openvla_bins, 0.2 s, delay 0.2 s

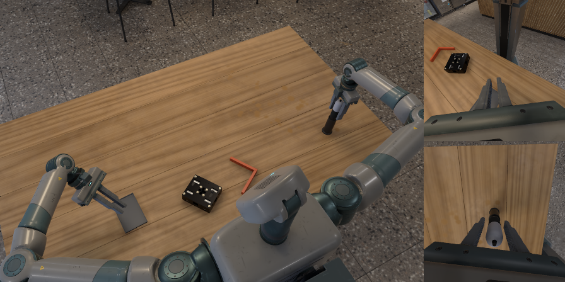R 546 -129 1619, -1 57 82, 29 79 -54, 56. L -325 239 1312, 64 61 48, -32 77 -55, 15. Base. Camera 1403, 1 -56 -83

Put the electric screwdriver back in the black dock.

128 117 112 128 128 128 111 128 128 128 128 128 128 30 128 128 128
